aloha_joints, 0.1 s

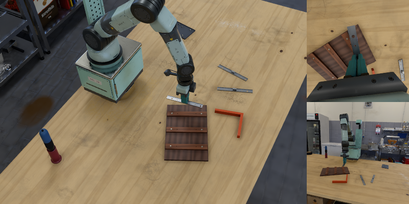R joints 6 42 14 124 -33 18 28, 388 13 105, 0 0 -100, -15 99 0, 7. Camera 917 -1001 1465, -37 53 -77, 86 51 -6
[0.103, 0.735, 0.253, 2.158, -0.579, 0.311, 0.495, 0.07]

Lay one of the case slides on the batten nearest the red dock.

[0.266, 0.792, 0.308, 2.058, -0.620, 0.381, 0.300, 0.05]
